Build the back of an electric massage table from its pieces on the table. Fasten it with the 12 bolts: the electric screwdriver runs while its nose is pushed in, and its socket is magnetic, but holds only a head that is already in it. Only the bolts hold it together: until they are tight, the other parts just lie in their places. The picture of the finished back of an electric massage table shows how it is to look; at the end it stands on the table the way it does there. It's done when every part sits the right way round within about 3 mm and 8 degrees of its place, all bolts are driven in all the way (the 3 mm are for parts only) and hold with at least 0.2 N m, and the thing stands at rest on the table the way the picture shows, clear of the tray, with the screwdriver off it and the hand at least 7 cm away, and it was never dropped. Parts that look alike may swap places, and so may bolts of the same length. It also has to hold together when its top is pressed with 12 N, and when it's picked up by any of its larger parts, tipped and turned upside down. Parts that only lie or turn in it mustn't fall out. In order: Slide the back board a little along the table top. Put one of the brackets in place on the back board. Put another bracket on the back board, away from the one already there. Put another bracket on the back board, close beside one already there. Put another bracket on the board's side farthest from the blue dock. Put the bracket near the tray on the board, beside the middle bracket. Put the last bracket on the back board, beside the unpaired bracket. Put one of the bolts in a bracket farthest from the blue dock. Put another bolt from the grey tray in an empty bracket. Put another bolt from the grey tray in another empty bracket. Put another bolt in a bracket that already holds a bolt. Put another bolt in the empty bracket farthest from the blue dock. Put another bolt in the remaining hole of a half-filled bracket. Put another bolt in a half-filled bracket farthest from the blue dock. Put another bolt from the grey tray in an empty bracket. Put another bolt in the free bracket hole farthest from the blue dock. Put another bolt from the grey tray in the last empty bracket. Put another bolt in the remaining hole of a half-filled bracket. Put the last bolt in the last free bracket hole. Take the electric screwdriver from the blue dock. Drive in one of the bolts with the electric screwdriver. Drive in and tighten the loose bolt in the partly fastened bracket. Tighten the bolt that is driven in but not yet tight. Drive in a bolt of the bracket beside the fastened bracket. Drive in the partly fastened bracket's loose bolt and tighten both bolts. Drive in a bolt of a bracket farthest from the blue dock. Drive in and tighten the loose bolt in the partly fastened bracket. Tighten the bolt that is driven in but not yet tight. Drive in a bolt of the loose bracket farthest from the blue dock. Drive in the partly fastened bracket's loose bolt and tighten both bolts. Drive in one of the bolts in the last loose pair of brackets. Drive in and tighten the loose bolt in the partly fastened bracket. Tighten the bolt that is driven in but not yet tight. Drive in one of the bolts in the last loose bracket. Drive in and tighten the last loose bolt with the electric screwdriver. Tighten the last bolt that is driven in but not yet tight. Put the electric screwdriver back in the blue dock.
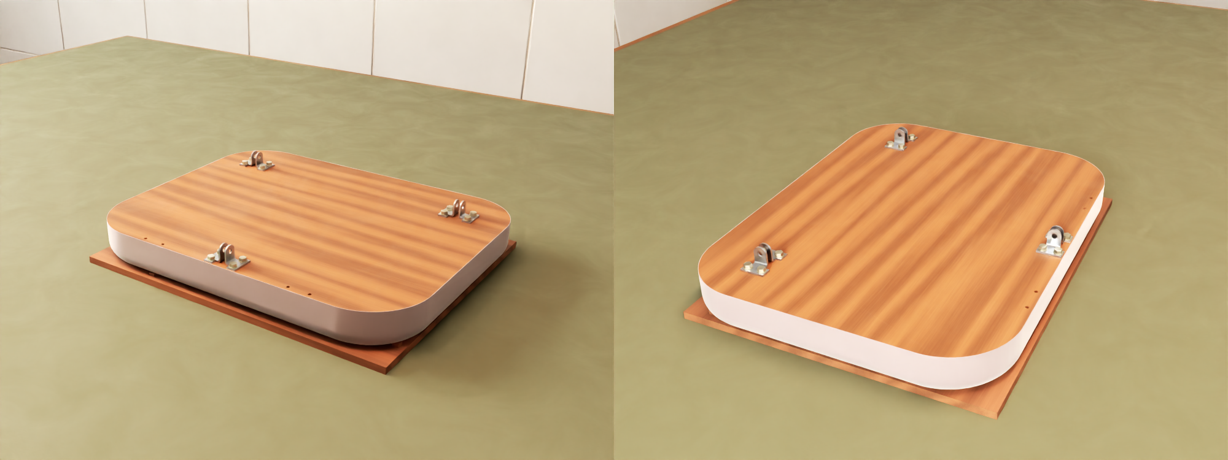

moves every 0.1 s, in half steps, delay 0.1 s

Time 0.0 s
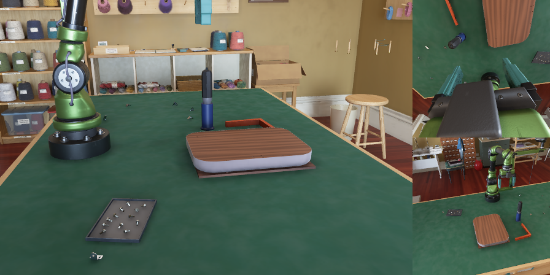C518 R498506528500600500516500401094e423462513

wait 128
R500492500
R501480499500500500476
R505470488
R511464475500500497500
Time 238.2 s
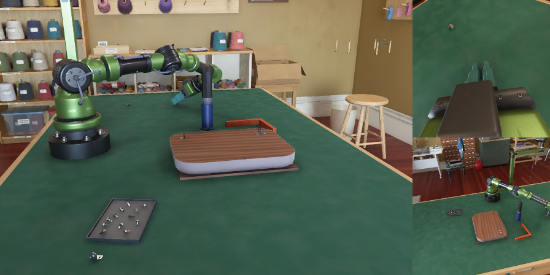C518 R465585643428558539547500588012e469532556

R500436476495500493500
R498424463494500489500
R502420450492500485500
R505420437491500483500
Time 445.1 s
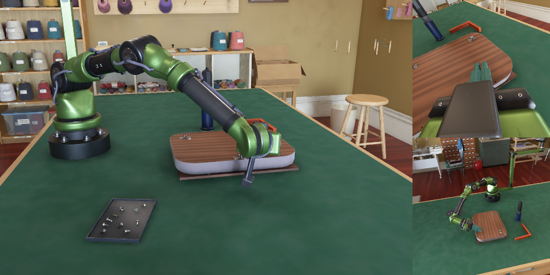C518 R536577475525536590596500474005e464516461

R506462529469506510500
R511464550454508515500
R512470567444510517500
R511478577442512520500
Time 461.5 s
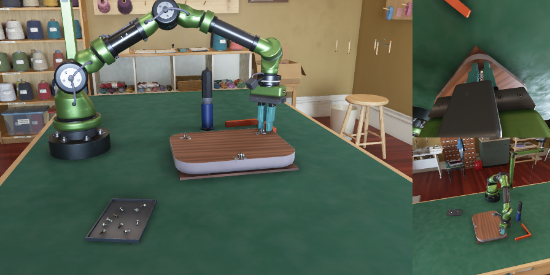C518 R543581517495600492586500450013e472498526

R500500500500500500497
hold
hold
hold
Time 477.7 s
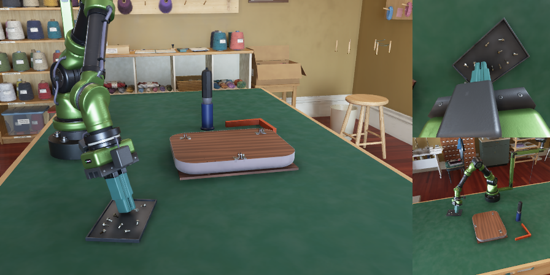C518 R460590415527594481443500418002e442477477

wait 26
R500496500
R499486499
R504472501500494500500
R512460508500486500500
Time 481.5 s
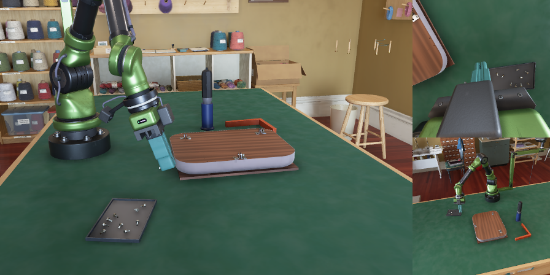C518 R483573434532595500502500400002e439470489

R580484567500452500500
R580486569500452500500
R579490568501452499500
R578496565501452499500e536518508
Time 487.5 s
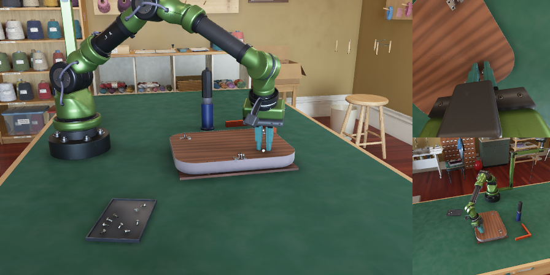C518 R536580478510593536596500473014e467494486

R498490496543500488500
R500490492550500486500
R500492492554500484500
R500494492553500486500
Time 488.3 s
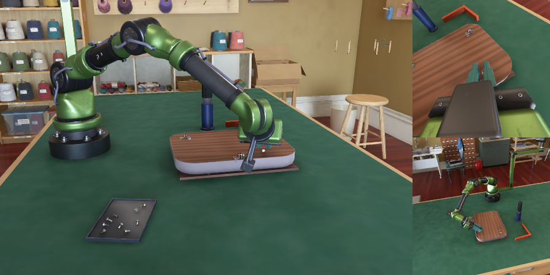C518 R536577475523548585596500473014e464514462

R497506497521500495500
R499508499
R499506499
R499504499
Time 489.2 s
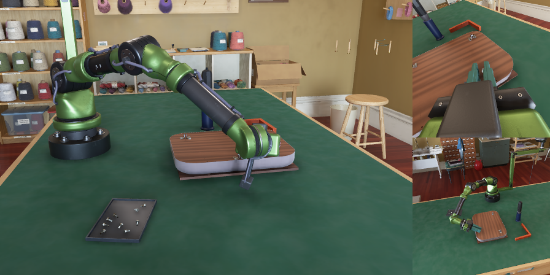C518 R535579475525536590596500474014e464520459

hold
R501498499
hold
R501500499
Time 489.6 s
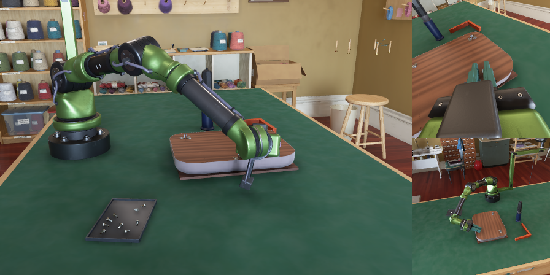C518 R535578475525536590596500474014e464520459

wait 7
R500500500500500500496
hold
hold
hold
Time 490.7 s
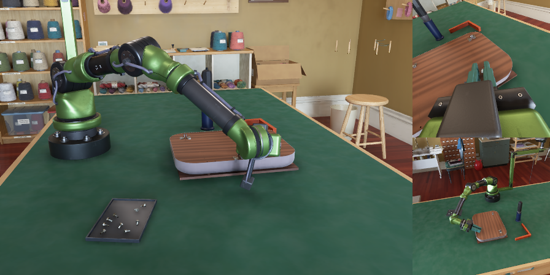C518 R536578474525536590596500474014e464520459

hold
R500500500500500500497
hold
R500500500500500500497
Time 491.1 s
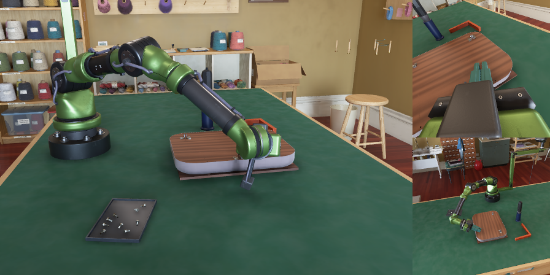C518 R536578474525536590596500474005e464520459

hold
hold
R500500500500500500505
hold
hold
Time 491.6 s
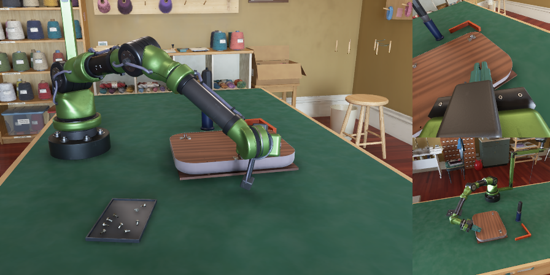C518 R536578475525536590596500474005e464520459

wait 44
R500498500
R500490500
R499480501499502501500
R495470506490506505500
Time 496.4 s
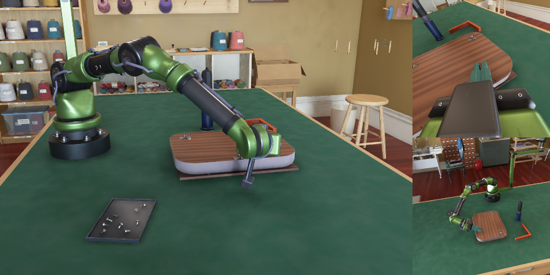C518 R536577475525536590596500473005e463518460

R484466512481512507500
R469466526469518510500
R454470534463524515500
R444474541459526519500
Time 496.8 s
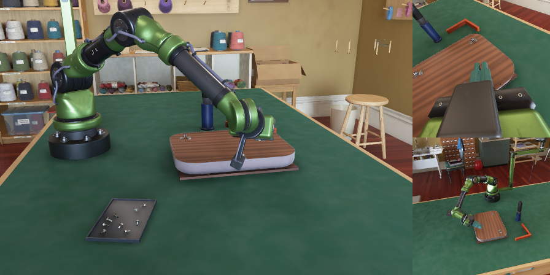C518 R531570479532552579593500463005e456493469

R436480544456528522500
R429488546456530525500
R426496546458530529500
R423500549459530533500
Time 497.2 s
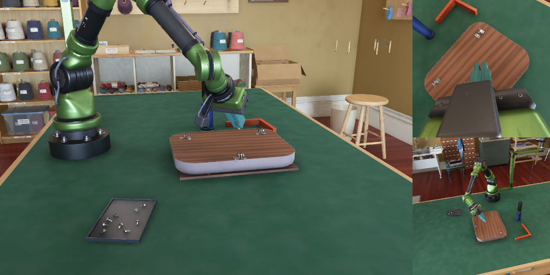C518 R517566488536579551582500443005e442471492

R422502551459530536500
R426508549462530536500
R433514547465528539500
R441520544468528538500
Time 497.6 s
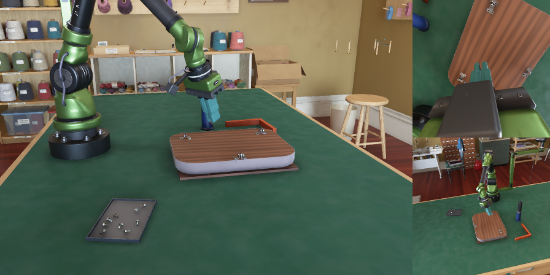C518 R501567498521596519567500426005e430464507

R450522538474526535500
R462526527479522529500
R474526517483518525500
R485524508490512518500
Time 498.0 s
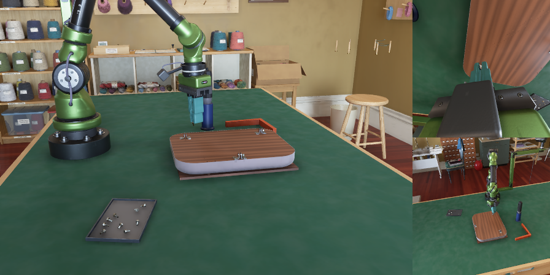C518 R491572506499600499553500415005e434465513

R492522503495506509500
R497514500
hold
R500500500
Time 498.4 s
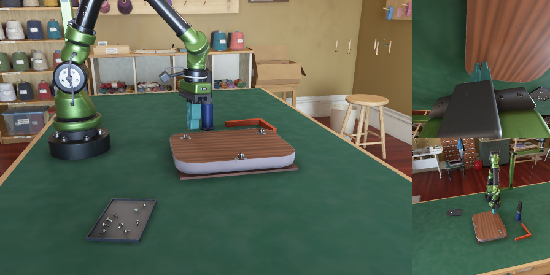C518 R490576506493600495550500413005e437466514

hold
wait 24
R500502500
R500506500
R499510501
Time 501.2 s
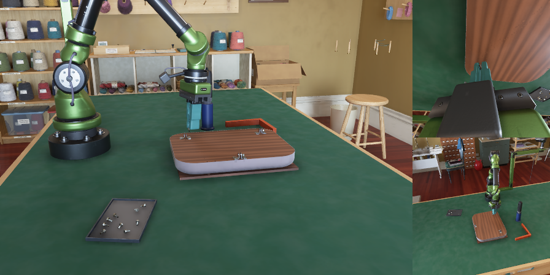C518 R490576506493600495550500413005e437466514

R499510501
R500510500
R500508500
R500508500
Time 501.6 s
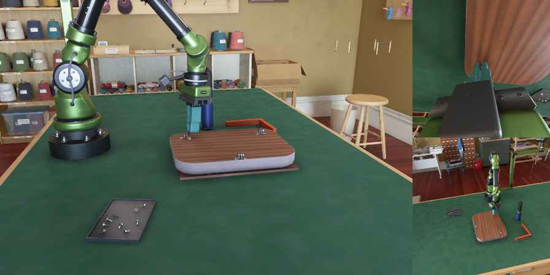C518 R489578506493600496550500413005e438467514

R500508500
R500506500
R500504500
hold
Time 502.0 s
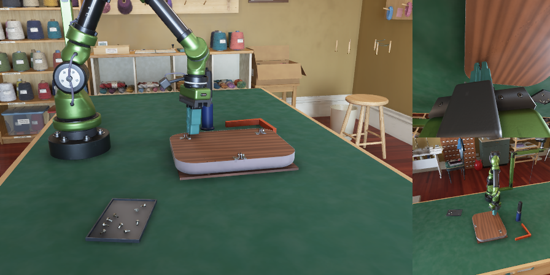C518 R489580506493600496550500413005e439467514

R500502500
R500502500
R500502500
R500502500
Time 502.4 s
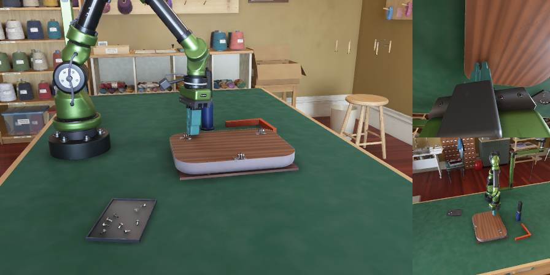C518 R489580506493600496550500413005e439467514

hold
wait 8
R500502500
R499502501
R499502501
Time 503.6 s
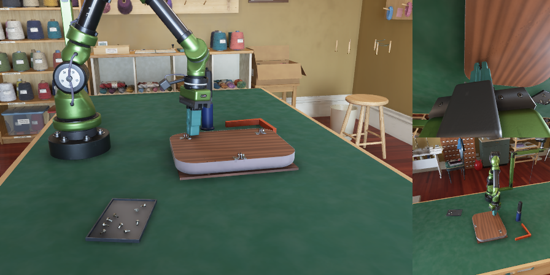C518 R489581506493600496550500413005e440467514

R499502501
hold
R500504500
hold
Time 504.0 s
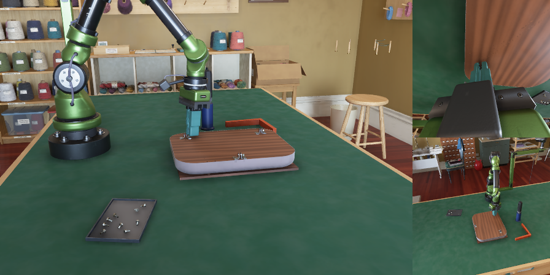C518 R489581507493600496550500413005e440467514

R499504499
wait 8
R499504499500500500509
R499502499
R499500499
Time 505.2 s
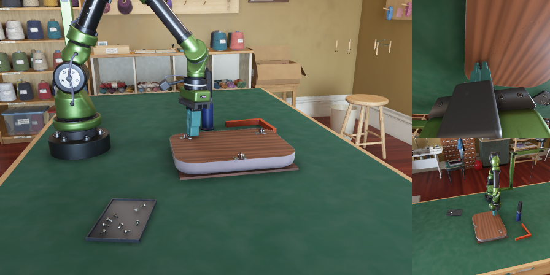C518 R489581507493600496550500413005e440467514

hold
hold
hold
R499500499500500500509
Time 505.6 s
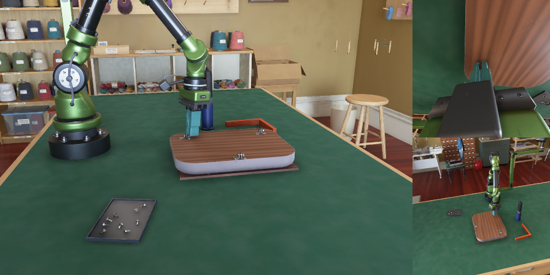C518 R489581507493600496550500413005e440467514

hold
hold
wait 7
R500502500
R501502501
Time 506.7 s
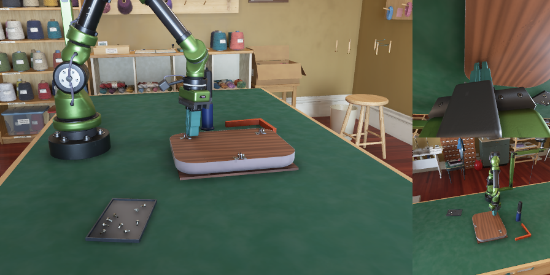C518 R489581506493600496550500413005e440467514

hold
hold
R501502501500500500500
hold
hold
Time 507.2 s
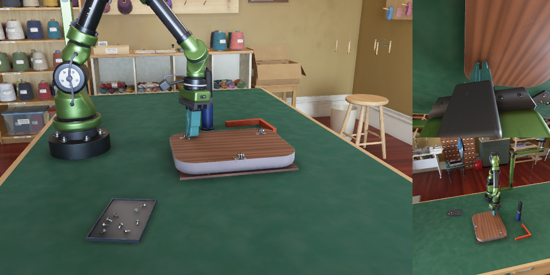C518 R489581507492600495550500413005e440468514

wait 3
R501502501500500500514
R501502501500500500506
hold
hold
R501500501501500499497
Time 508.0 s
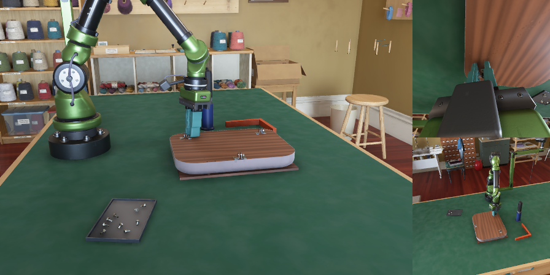C518 R489581507492600495550500413013e440468515

hold
hold
hold
R500500500500500500497
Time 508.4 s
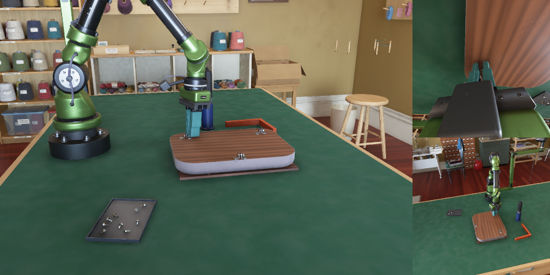C518 R489581507493600496550500413016e440468514

hold
hold
hold
hold
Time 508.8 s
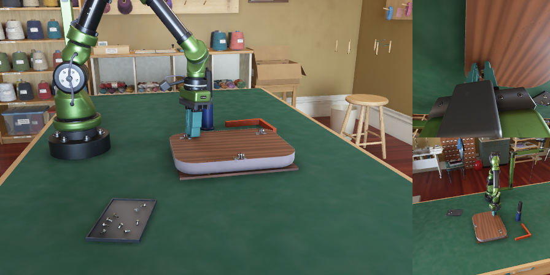C518 R489581507493600496550500413012e440468514

hold
hold
hold
hold
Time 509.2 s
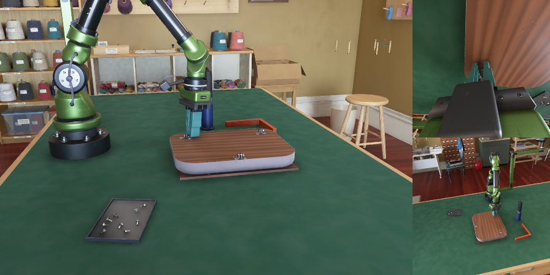C518 R489581507493600496550500413012e440468514

hold
hold
hold
hold
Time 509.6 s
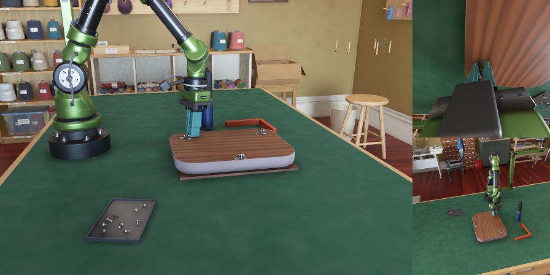C518 R489581507493600496550500413012e440468514

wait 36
R500498500
R500488500
R499476499500500500497
R494466495
R486460485
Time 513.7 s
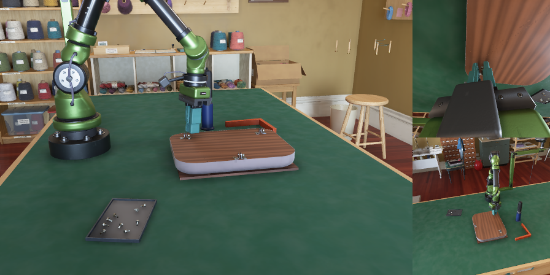C518 R489577506493600496550500413012e437466514

R467460462500500500509
R452464440499504501500
R445476424499512501500
R447484415500522500497
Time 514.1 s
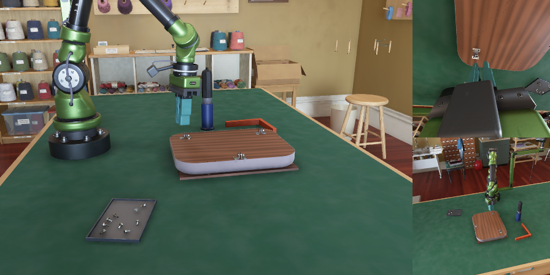C518 R480569495493600496547500412011e426462510

R453488412500536500500
R460490413500546500500
R466496410500554500500
R468500407500556500503
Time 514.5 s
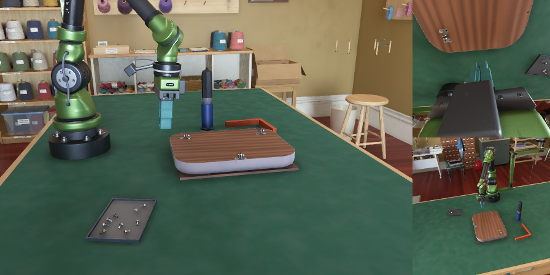C518 R471567476493600499516500401006e422462506

R467504408500556500500
R468506410499556499500
R468508410499554499500
R470508405499548499500
